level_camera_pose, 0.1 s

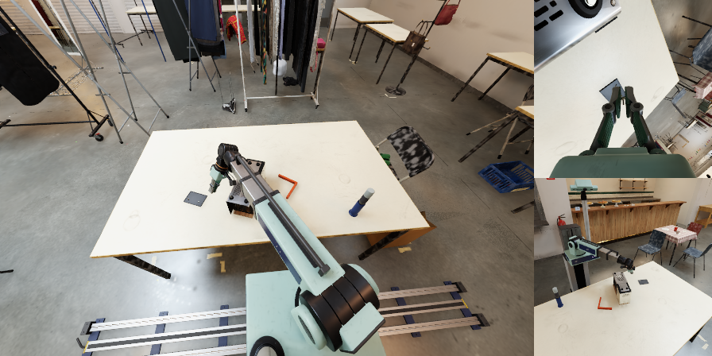R -272 734 514, -44 84 -31, -52 -52 -68, 6. Base. Camera 1658, 0 78 63, 100 0 0
R432684378456584469448448432006 B500500500

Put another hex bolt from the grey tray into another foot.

R439679376446576464436435458000
